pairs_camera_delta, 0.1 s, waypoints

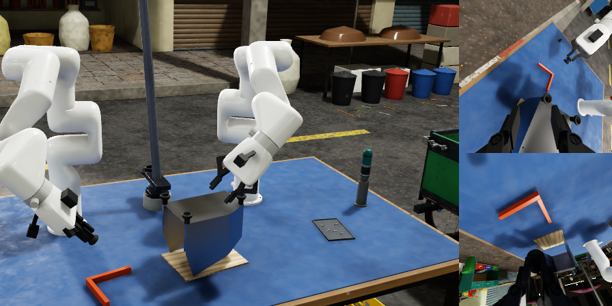R -374 199 1436, 55 65 53, -17 -53 83, 14. L -15 96 1486, -67 74 -6, -73 -65 22, 46. Camera 882, 5 -94 -34

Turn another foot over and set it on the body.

R: position x=+77 y=-54 z=+38 rotation rx=+9.5 ry=+7.2 rz=-12.2 grip=-14 | L: position x=-10 y=-18 z=+18 rotation rx=-11.8 ry=-2.3 rz=+14.0
